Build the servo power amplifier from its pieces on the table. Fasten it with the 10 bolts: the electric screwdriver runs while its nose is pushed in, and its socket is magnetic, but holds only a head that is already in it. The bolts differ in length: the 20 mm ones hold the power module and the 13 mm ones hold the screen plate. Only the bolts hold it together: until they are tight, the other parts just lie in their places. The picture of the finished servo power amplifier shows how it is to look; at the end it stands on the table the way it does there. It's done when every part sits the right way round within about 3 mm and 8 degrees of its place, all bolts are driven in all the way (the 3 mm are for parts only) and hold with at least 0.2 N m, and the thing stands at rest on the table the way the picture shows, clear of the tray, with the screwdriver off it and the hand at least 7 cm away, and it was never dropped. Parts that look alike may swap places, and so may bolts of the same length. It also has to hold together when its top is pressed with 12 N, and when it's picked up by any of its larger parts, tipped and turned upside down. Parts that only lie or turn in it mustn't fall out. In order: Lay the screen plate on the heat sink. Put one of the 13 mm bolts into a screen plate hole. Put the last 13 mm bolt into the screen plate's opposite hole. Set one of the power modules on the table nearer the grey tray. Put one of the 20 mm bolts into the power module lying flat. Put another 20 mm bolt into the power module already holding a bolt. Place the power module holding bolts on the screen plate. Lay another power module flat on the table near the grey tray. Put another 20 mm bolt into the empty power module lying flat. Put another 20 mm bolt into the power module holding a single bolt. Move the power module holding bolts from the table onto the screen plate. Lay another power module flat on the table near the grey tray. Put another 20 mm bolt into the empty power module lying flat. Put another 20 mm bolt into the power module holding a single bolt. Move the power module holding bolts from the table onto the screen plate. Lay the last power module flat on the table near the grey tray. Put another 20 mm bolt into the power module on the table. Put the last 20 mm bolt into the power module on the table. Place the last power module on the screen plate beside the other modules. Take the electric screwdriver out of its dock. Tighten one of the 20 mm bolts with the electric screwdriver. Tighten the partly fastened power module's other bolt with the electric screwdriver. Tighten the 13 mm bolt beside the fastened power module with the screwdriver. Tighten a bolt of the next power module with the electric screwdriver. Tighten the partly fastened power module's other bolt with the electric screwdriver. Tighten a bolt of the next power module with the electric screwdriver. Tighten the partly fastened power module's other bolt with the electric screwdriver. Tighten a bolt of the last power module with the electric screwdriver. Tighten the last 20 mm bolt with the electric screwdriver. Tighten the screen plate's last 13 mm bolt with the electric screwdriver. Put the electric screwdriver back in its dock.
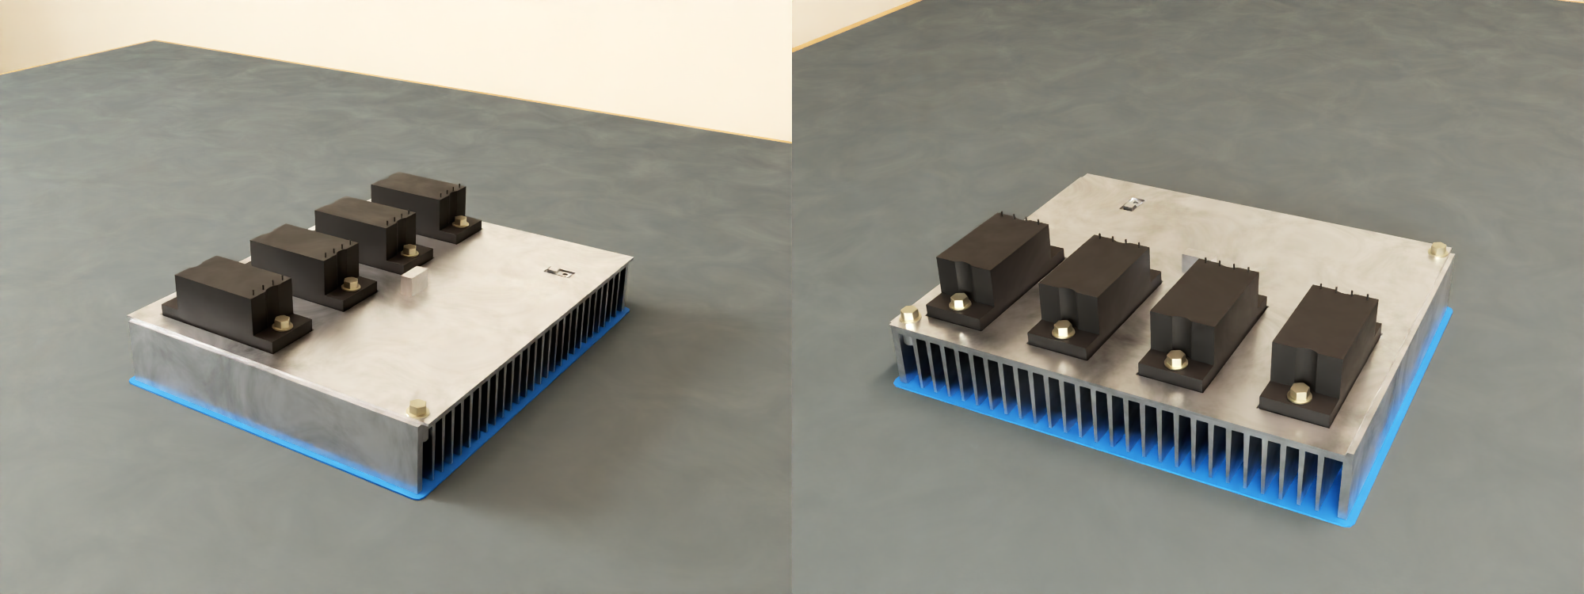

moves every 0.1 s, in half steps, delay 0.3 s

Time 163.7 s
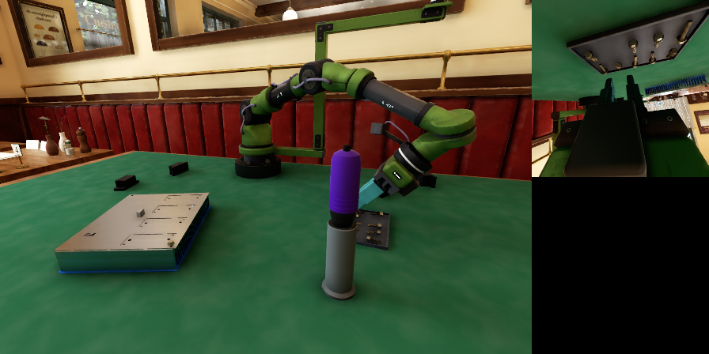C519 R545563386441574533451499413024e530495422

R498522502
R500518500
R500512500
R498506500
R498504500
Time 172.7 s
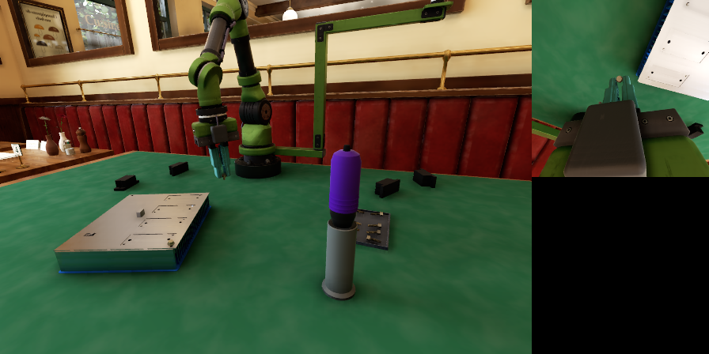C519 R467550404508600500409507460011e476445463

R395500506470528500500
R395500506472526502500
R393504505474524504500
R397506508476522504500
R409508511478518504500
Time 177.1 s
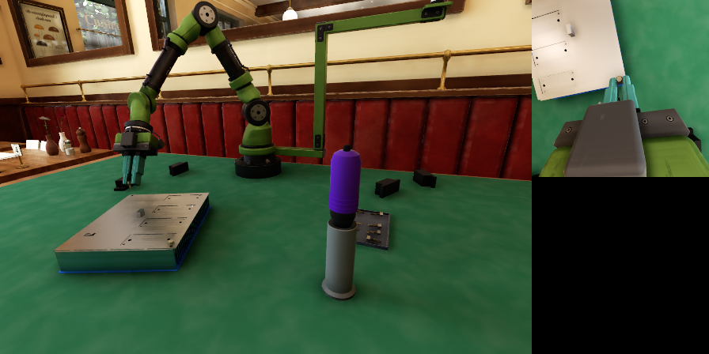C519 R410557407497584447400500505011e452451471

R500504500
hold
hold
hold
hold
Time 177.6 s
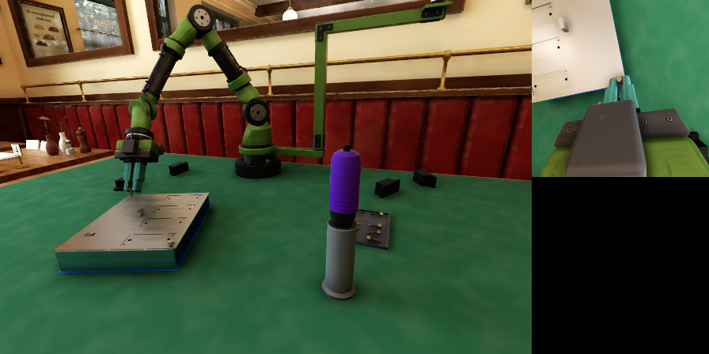C519 R410561407497584447400500505011e449453471

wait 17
R500500502
hold
R500500502
hold
hold
hold
hold
hold
hold
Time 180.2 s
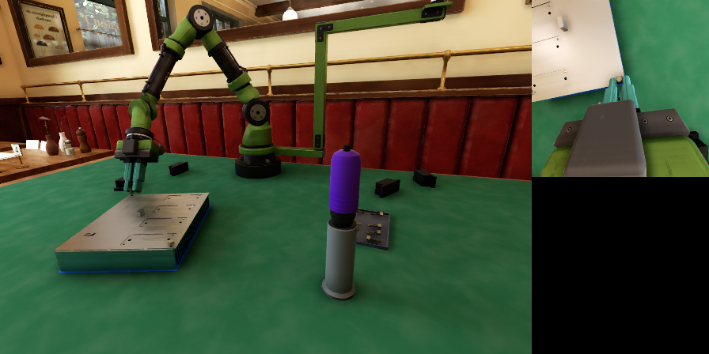C519 R410561407497584447400500505011e449453471

hold
R500502500
R500504500
R500506500
R500508502
R502508502
R502508502500500500500
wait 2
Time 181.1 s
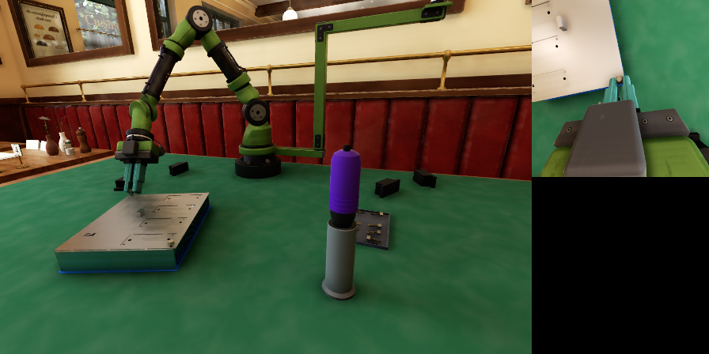C519 R410562407497584446400500505011e448453471

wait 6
R502504502
R502500502
R500498502
R500496500
R500496498
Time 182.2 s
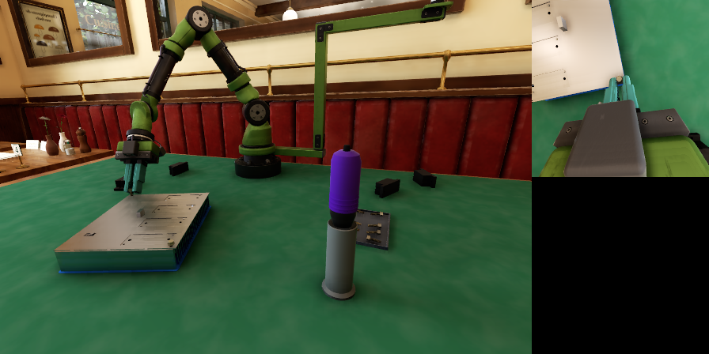C519 R410562408497584445400499505011e448453472

hold
hold
hold
hold
hold
hold
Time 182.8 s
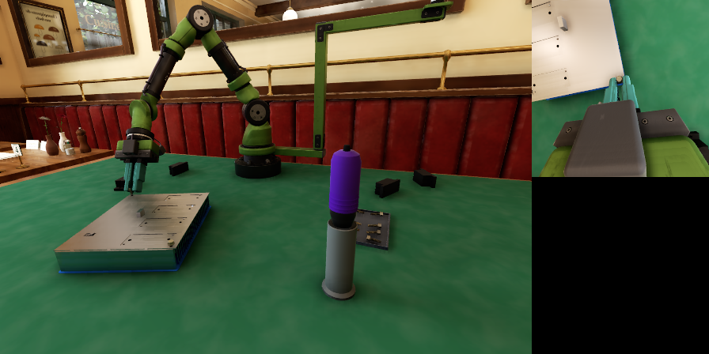C519 R410561408497584446400500505011e448453472

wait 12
R500498498
hold
R500500498
hold
hold
hold
hold
hold
hold
hold
hold
R500502502
R500504502
R500506500
R500506500
R500506500
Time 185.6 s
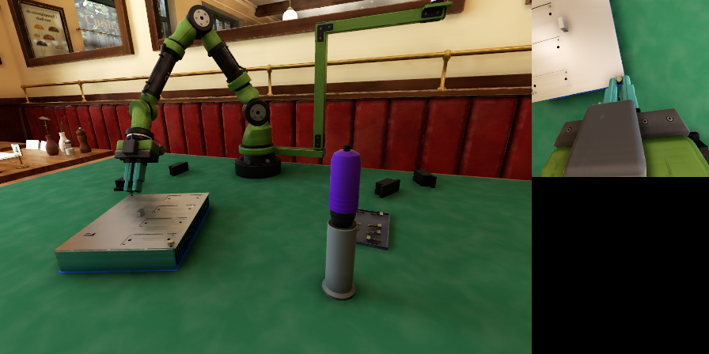C519 R410561407497584446400500505011e448453471

R500508500
hold
hold
hold
hold
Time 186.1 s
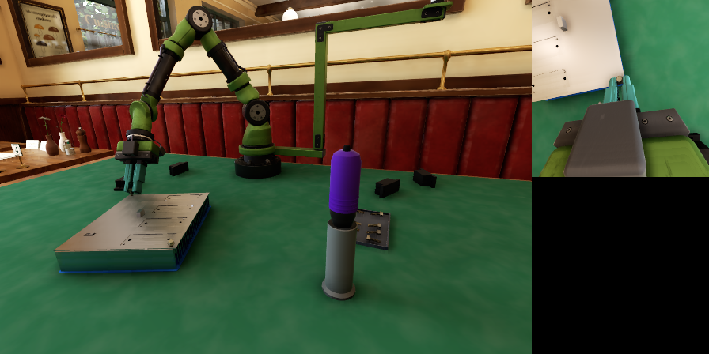C519 R410562407497584445400500505011e448453472

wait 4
R500506502
R500504500
R500500500
R500498500
R500496500
hold
R500498500
hold
hold
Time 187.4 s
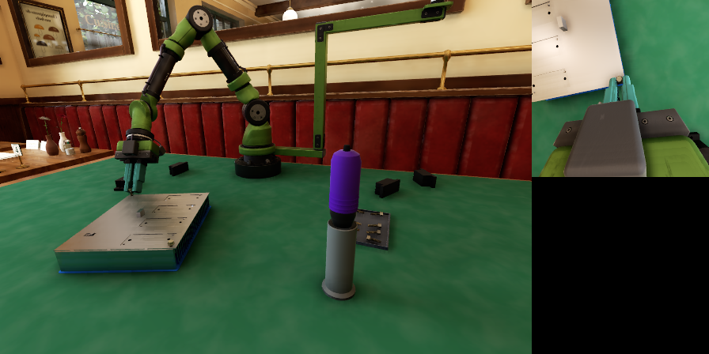C519 R410561407497584446400500505011e448453471

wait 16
R500500502
hold
hold
hold
hold
hold
hold
hold
hold
R502502500
R502504500
R500508500
R500508500
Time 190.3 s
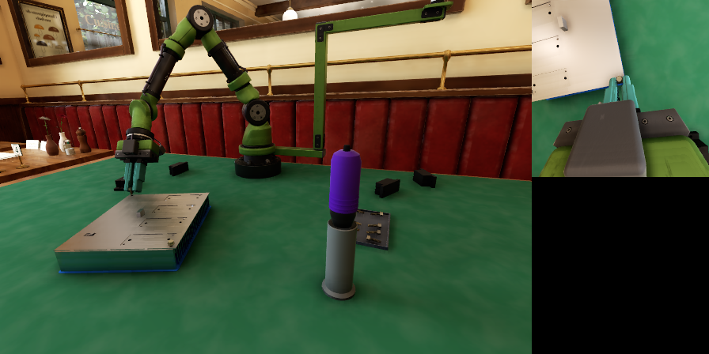C519 R410561408497584446400500505011e448453472

R500508502
hold
hold
hold
hold
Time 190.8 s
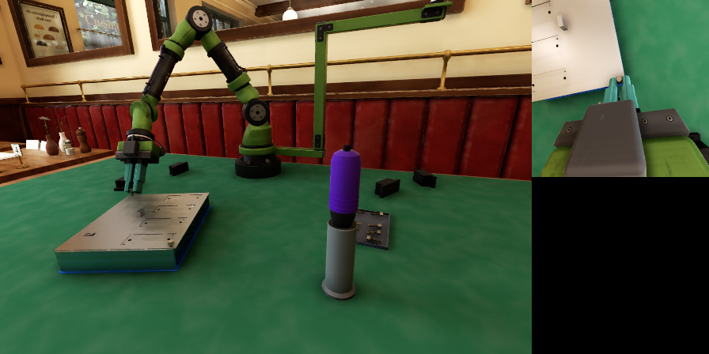C519 R410562408497584445400499505011e448453472

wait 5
R500506502
R500502502
R500500502
R500498500
R500496500
hold
hold
hold
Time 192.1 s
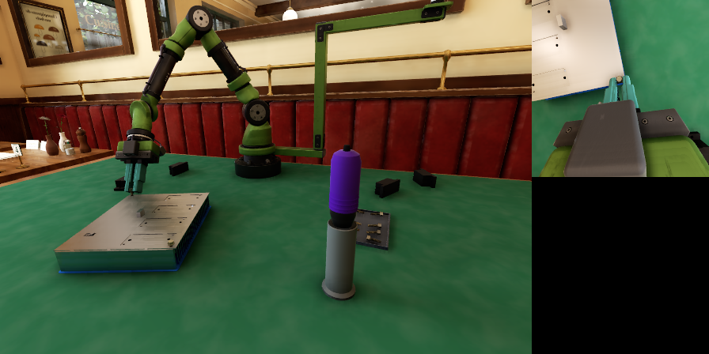C519 R410561408497584446400500505011e448453472

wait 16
R500500498
hold
R500500498
hold
hold
hold
hold
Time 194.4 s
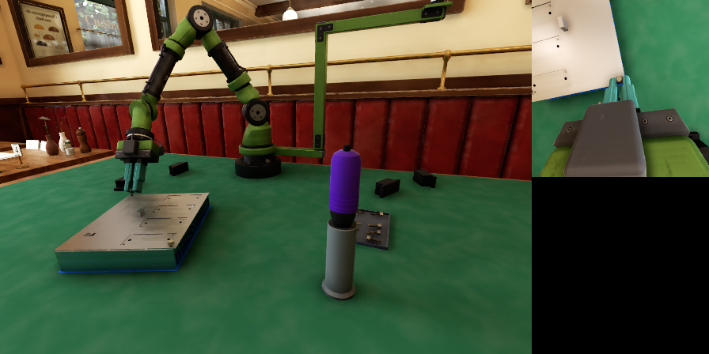C519 R410561407497584446400500505011e448453472

hold
hold
hold
hold
hold
R500500498
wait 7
R500502500
R500504500
R500506500
R500506500
hold
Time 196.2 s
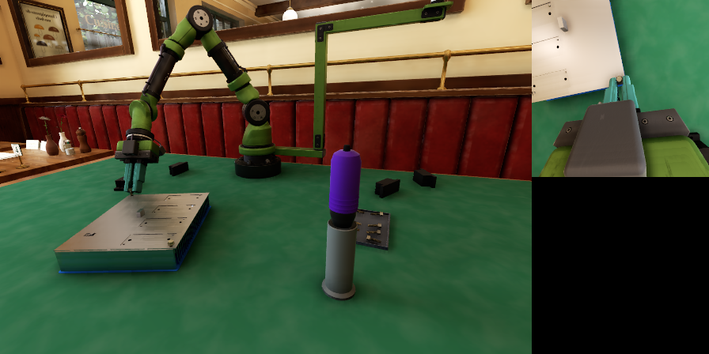C519 R410561407497584446400500505011e448453471

R500502500
R500502500
hold
hold
hold
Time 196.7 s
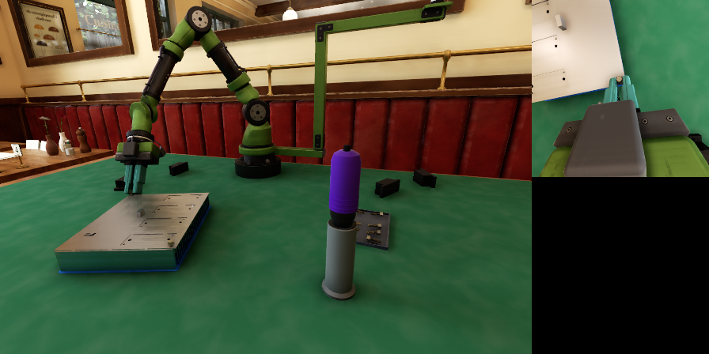C519 R410562407497584446400500505011e447453471

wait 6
R498502502
hold
hold
hold
hold
hold
R500500500
